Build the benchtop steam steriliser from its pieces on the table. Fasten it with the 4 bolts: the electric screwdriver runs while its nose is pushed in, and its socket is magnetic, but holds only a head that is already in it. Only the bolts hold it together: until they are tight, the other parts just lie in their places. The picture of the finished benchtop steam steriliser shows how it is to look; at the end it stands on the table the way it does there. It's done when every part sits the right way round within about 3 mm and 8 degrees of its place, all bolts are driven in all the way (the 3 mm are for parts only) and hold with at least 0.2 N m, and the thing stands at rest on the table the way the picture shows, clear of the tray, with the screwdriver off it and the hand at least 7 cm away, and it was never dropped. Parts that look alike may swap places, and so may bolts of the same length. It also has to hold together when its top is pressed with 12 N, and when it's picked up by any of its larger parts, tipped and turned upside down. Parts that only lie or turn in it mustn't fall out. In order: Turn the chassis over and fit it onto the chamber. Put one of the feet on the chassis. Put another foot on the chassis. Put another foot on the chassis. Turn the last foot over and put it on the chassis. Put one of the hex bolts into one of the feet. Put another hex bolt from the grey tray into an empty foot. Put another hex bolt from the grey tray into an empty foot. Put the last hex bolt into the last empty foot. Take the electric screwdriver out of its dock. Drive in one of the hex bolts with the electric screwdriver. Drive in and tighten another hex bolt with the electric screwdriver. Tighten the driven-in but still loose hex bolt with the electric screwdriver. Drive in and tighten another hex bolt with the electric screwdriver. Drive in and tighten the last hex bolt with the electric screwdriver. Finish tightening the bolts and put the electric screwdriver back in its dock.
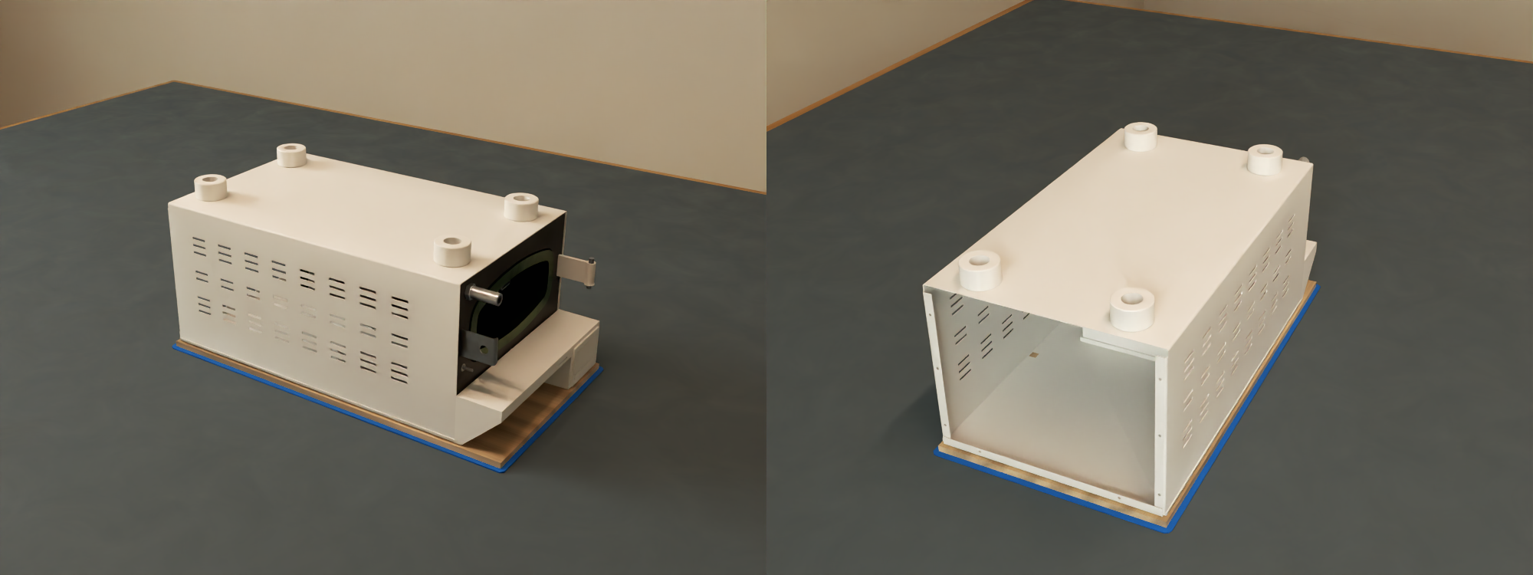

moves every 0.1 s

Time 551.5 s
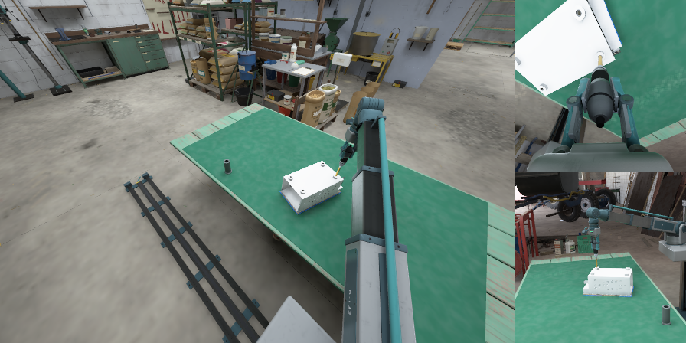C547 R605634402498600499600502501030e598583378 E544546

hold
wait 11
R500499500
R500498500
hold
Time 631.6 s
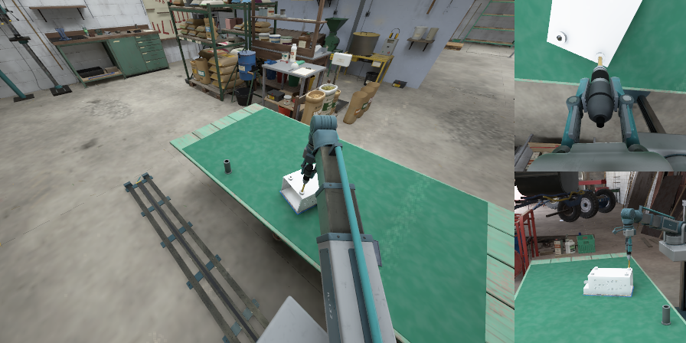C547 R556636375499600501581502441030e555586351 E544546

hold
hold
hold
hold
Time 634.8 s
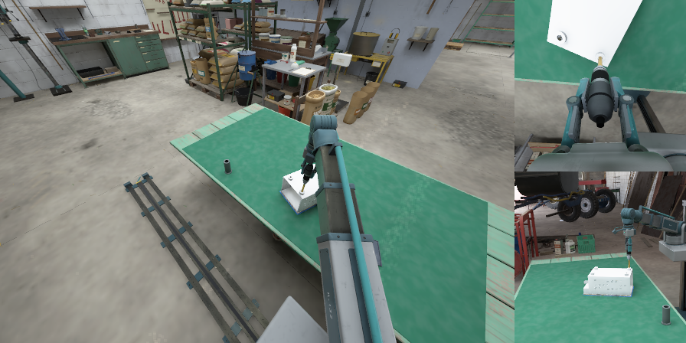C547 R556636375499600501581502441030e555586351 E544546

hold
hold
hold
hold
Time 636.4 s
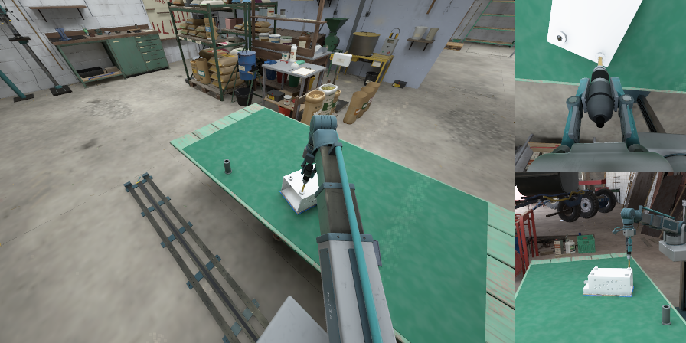C547 R556636375499600501581502441030e554586351 E544546

hold
R500502500
R500502500
hold
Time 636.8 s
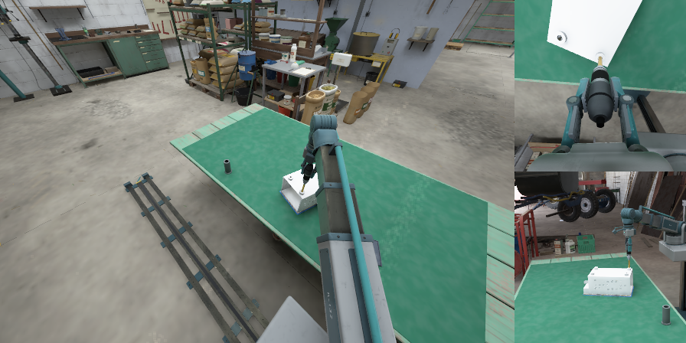C547 R556636375499600501581502441030e554586351 E544546

hold
hold
hold
R500501500
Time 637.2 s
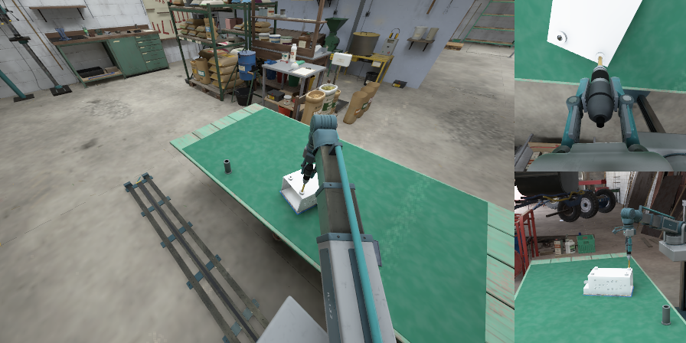C547 R556636375499600501581502441030e554586351 E544546

R500497500
R501494500
R501490500
R501485501
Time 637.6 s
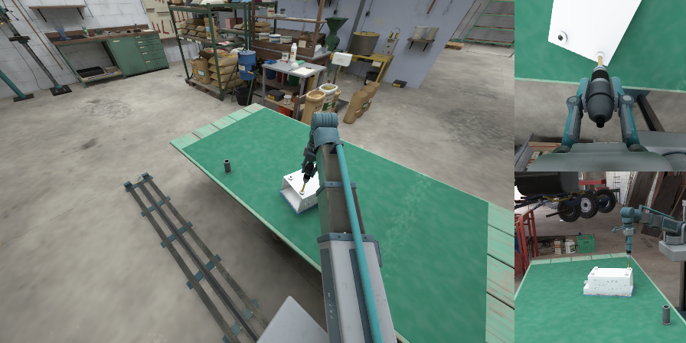C547 R556634375499600501581501441030e555585350 E544546

R503484504
R504488506
hold
hold
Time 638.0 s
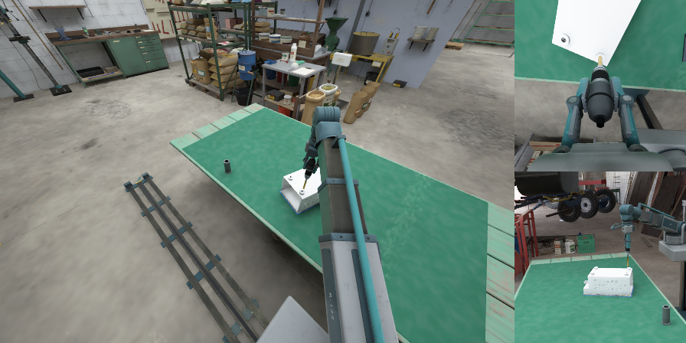C547 R557630377499600501581501441030e555581352 E544546

hold
R500499500
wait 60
R499498502
R497495508500501500500
R492493517500503500500
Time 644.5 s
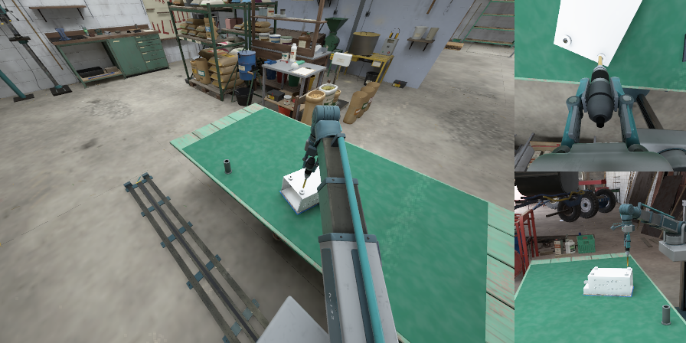C547 R557629378499600501580501441030e555580353 E544546

R486493531500505500500
R481495542500507500500
R478498548500508500500
R480501545500507500500
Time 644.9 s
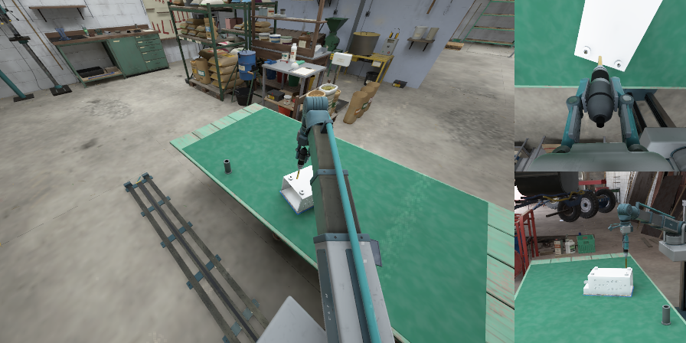C547 R550628393499600501575501434030e550578366 E544546

R484505534500505500500
R490506521500503500500
R496504509500502501500
R499501503
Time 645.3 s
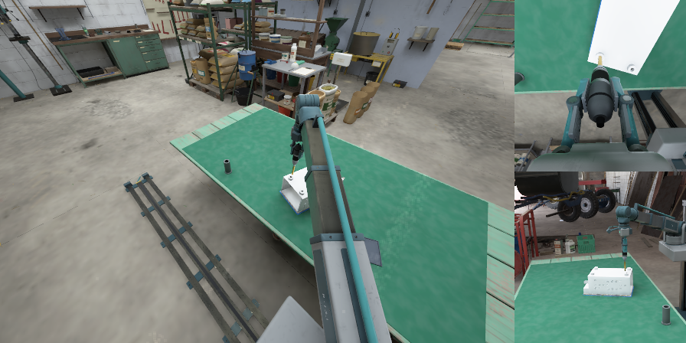C547 R547630400499600500573501431030e546579375 E544546

hold
hold
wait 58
R499499499500502499500
R498499499500505499500
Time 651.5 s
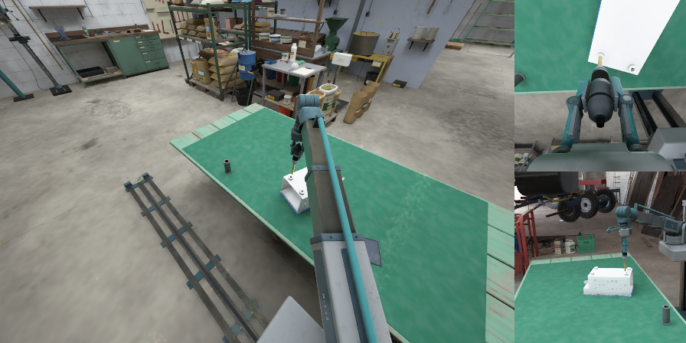C547 R547630400499600500572501430030e546580375 E544546

R497500498500509500500
R497500497500512500500
R497501497500516500500
R496501497500518500500
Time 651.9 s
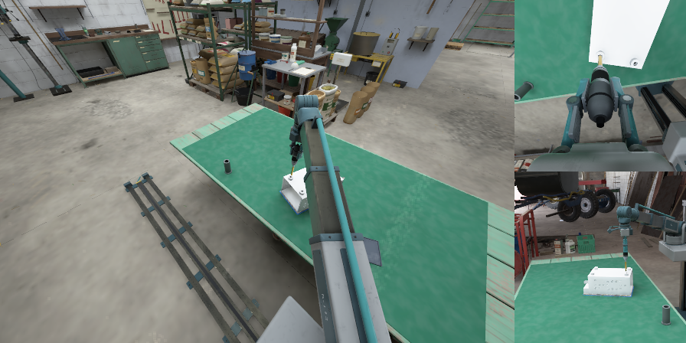C547 R546630399499600500560501420030e545580375 E544546

R497502497500520500500
R498503498500519500500
R498503498500517500500
R499503499500515500500
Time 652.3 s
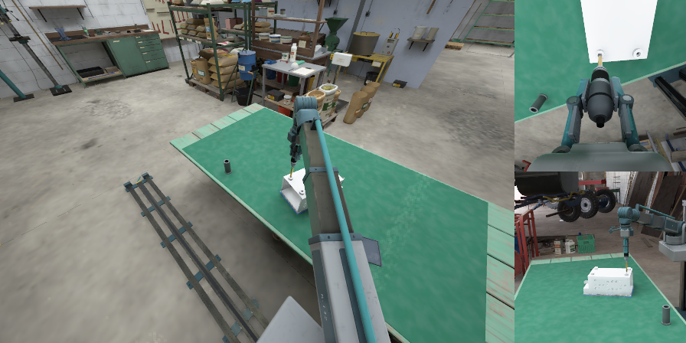C547 R545631398499600501540501408030e545581374 E544546

R499502499500511500500
R499501500500507500500
R500500500500504500500
R500500500
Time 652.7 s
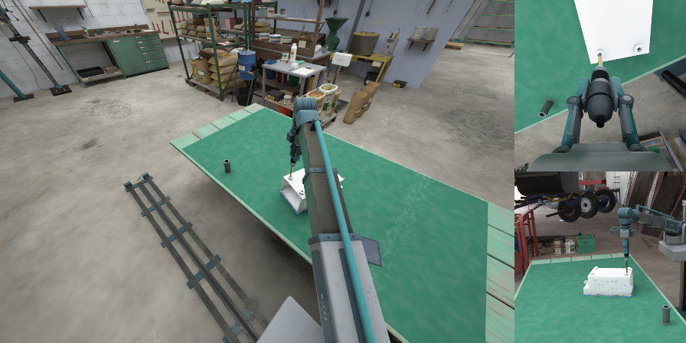C547 R545632398499600501532501405030e544582374 E544546

hold
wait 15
R501500501
R502501502499500501500
hold
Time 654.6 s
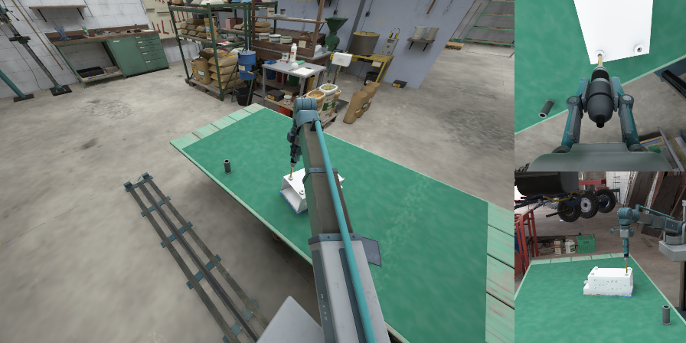C547 R545632398499600500532501405030e545582374 E544546

hold
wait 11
R500500500
hold
R500501500
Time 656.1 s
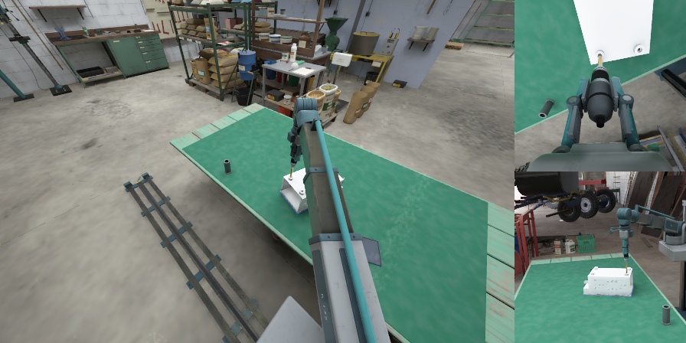C547 R545633399498600500532500405030e545582375 E544546

hold
hold
R500500499
hold
